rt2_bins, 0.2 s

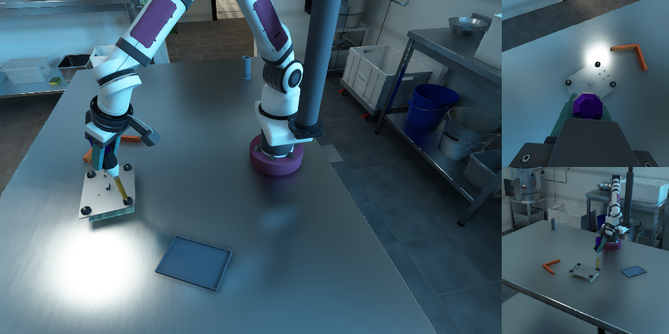R 444 129 184, 42 -27 -87, -54 -84 0, 32. Camera 218 646 588, -15 -72 -68, -98 20 0

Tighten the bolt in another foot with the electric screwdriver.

0 127 128 126 128 128 128 182
